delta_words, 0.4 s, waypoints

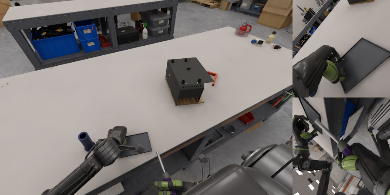R 28 550 92, -90 -40 -16, -42 89 16, 0, tips 35 64 103, 20 39 66, 6 37 67, -9 32 64, -23 35 64. L -106 606 299, 0 99 11, -1 11 -99, 14, tips 17 -26 106, 17 -67 107, 7 -44 74, -10 -40 66, -22 -39 60. Base. Head -26 46. Camera 607, 0 72 70, 100 0 0

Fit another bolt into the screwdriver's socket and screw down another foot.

R right 1 up 1 tipaway 0t499501500i501507490m499509491r499511488l502504482 L down 4 tipaway 0 close 11t500492499i501507499m500500495r500500495l501499495 B500501500 E501500
